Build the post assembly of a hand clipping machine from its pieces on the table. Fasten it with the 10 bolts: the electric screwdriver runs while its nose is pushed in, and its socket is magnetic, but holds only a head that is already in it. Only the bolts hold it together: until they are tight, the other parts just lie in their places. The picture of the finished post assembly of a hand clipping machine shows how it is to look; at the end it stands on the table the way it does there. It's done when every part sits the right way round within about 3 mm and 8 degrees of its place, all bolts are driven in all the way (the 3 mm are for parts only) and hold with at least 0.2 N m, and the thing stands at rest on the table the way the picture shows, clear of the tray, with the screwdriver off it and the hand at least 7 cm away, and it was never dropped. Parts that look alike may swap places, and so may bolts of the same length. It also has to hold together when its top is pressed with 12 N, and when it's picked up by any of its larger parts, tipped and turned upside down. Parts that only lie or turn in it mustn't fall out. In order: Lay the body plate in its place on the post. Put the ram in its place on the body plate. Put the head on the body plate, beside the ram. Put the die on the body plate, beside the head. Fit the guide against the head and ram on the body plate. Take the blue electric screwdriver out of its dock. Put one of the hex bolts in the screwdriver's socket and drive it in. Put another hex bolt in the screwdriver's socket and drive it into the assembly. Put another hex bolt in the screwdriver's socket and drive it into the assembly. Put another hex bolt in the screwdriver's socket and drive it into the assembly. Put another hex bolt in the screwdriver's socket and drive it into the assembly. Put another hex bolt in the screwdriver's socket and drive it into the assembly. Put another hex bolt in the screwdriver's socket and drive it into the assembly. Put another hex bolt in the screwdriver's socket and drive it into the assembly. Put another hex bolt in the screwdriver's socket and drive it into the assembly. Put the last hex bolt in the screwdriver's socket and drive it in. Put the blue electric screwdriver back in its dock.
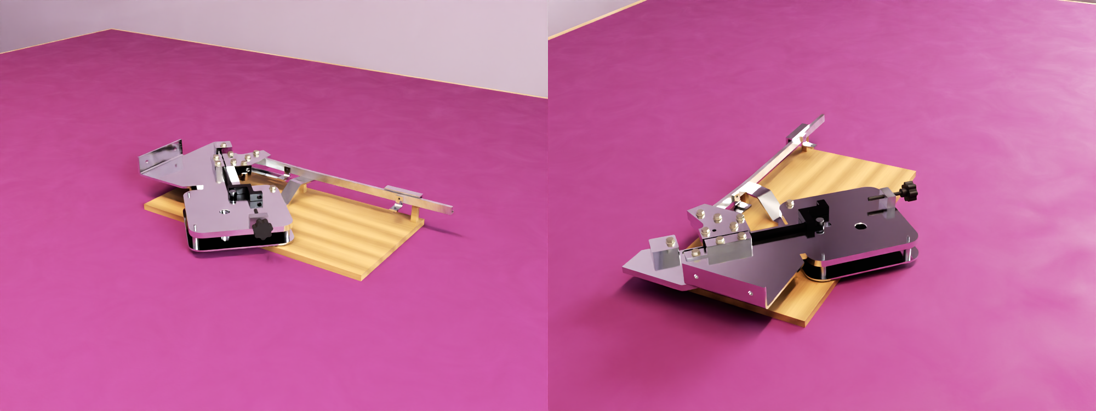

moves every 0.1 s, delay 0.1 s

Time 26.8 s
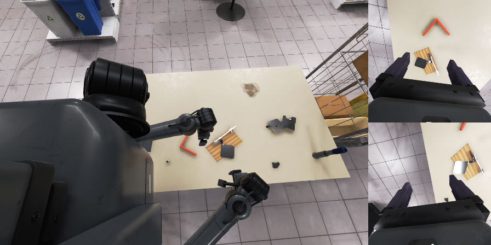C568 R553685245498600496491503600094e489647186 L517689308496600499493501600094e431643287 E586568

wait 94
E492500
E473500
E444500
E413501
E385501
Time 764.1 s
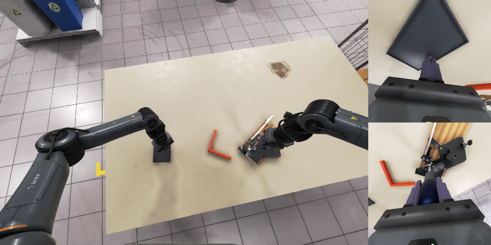C569 R589668291498600504597503476035e635565243 L475710290515596478581500559002e408609271 E500569

L497491498503500503500
R500504499 L494494499509500507500
L492500498513500510500
R500504499 L491504498514500510500
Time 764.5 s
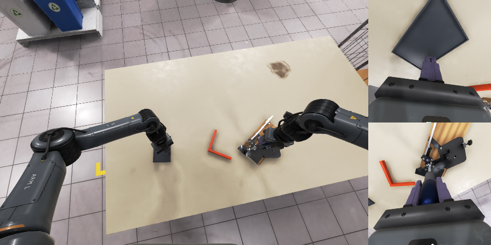C569 R589668291498600504597503476035e635565243 L474707289508599487581501559002e406608271 E500569

R500505499 L492506498512500508500
L495508499506500505500
L498509499
L500507500
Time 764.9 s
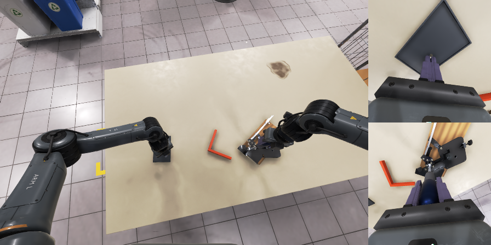C569 R589668291498600504597503476035e635565243 L471710288498600501580501559002e406609270 E500569

L500505499
L501505498500500500507
L501503498
R500504499 L501499498
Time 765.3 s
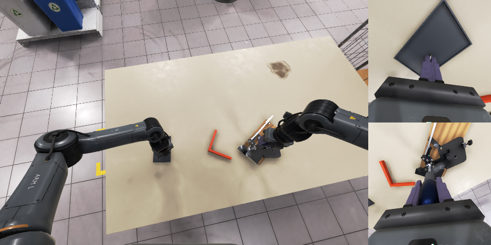C569 R589668291498600504597503476035e635565243 L471710288497600501580502560002e407610270 E500569

L502491498500501498500
L501478500501503497500
L501473502502509494500
L505480504505518487500
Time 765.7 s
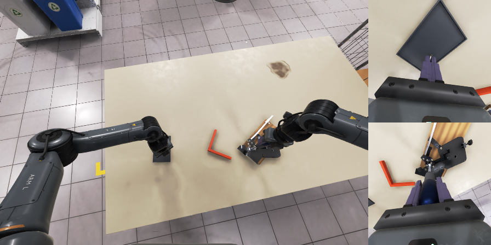C569 R589668291498600504597503476035e635565243 L472704288501600502583498556002e404608270 E500569

R500504499 L508491504508525482500
R500505499 L508496504511528480500
L509498504514528480500e467494479
L509498504517527480500
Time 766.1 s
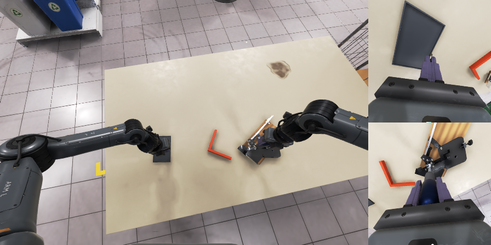C569 R589668291498600504597503476035e635565243 L476700290529595510593470520002e391604265 E500569

L508497505519526481500
L508497504521525482500
L508497504523523482500
L507497504525522482500
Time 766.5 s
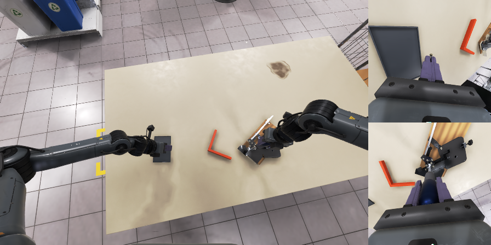C569 R589668291498600504597503476035e635565243 L480698291558579518580447473002e381603256 E500569

L505496504527520483500
L505496505528518484500
L505496504529516485500
L506495504531514485500
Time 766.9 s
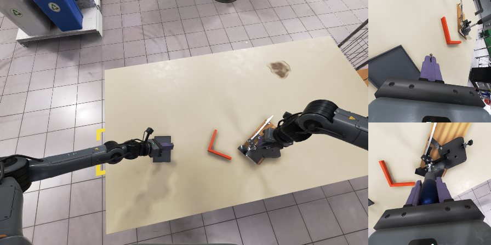C569 R589668291498600504597503476035e635565244 L482696292581553524553450431002e378606250 E500569

L505495503532512485500
L505496503532510486500
L507497504530507487500
L513502505525504489500
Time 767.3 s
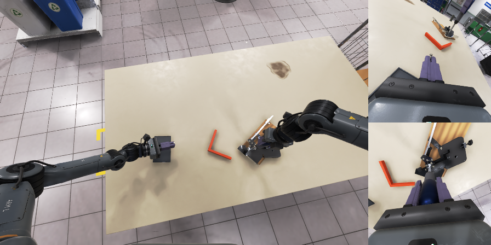C569 R589668291498600504597503476035e635565243 L484693293594521527531481407002e382614247 E500569

L517507505518502493500
L517508504509501496500
L512507504
hold
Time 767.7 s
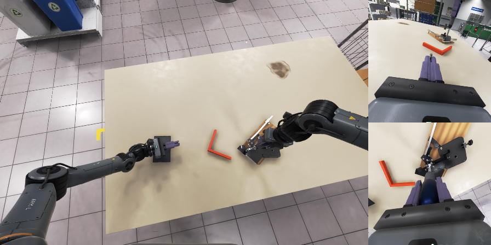C569 R589668291498600504597503476035e635565243 L491696295596505526526500404002e392625246 E500569

hold
L499500499500500501500
hold
L500500500
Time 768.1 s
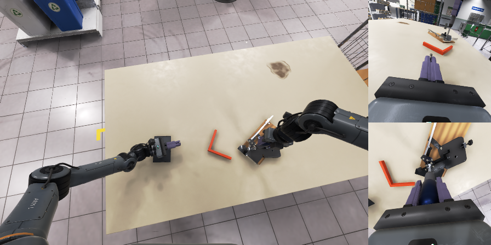C569 R589668291498600504597503476035e635565243 L492697295596506527527500404002e394625246 E500569

hold
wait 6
R500499499
R500493499
R500487499
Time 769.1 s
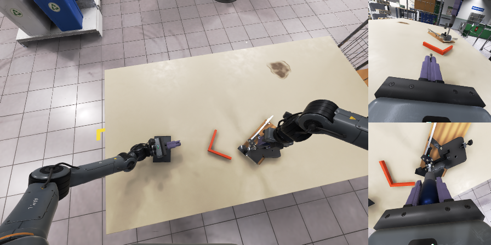C569 R589668291498600504597503476035e635565243 L492697295596506527527500404002e394625246 E500569

R499480500
R492473501500499500500
R481470501500497500500
R468478502500495500500
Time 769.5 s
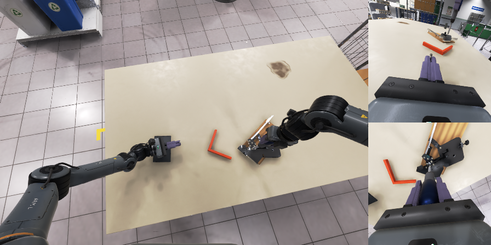C569 R587660291498600504597503476035e636563241 L492697295596506527527500404002e394625246 E500569

R457490503500493500500e481491533
R453496504500493500500 Le501499502
R454498504500493500500e473495537
R455498502499493500500
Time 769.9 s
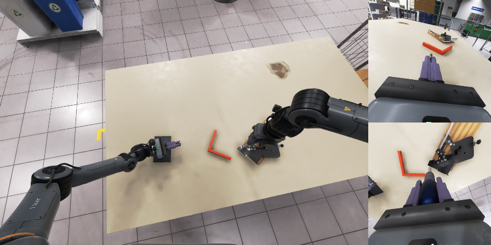C569 R570655292498600505599503485035e628561254 L492698295596506527527500404002e395626246 E500569

R453494504500493501500
R453496504500492501500e466496532
R455496504500492500500 Le497501501
R455495504500493500500
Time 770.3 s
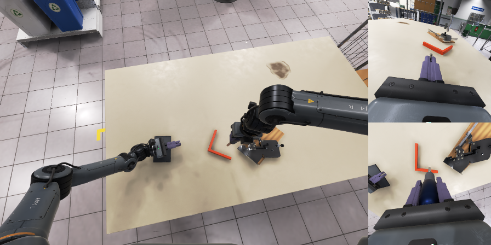C569 R549654293497600504600503497035e614559269 L492698295596506527527500404002e395626247 E500569

R453493504500493500500e460495525
R453493503500493500500e455484524
R455494503500493500500e455484520
R454495502500492501500
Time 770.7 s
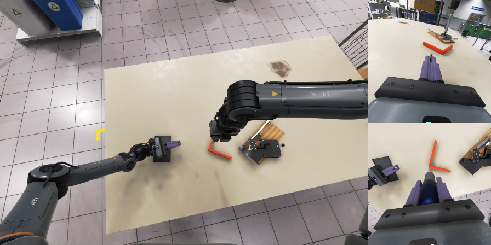C569 R529650294497600503600503507035e596554280 L492696295596506527527500404002e394625247 E500569

R452497501500492501500
R453495501501493500500e455497512
R455494502501493500500
R457497503500493500500
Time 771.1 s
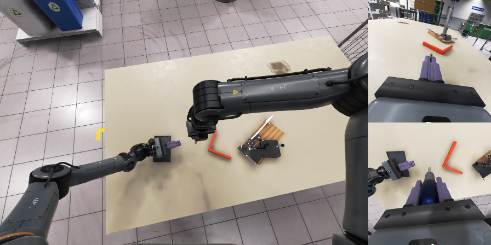C569 R508649295496600503598503519035e576553287 L492697295596506527527500404002e394625247 E500569

R460502503500494500500
R473506502500496501500
R489510500
R499508500
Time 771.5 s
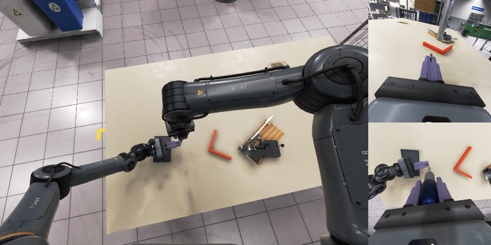C569 R491650296496600502596503528035e561555289 L492697295596506527527500404002e395625247 E500569

hold
hold
hold
hold
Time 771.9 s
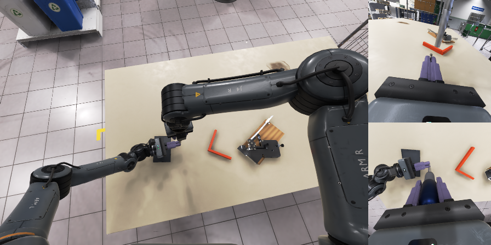C569 R491653295495600502596504528035e560556289 L492697295596506527527500404002e395625247 E500569

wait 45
R500500501
R500503503
R499507505
R499508505
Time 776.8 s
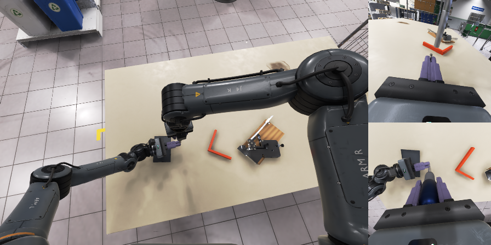C569 R491653296495600502596504528035e560557289 L492697295596506527527500404002e395625247 E500569

R499507504
R500505502 L500499500
R500504500
R500503500
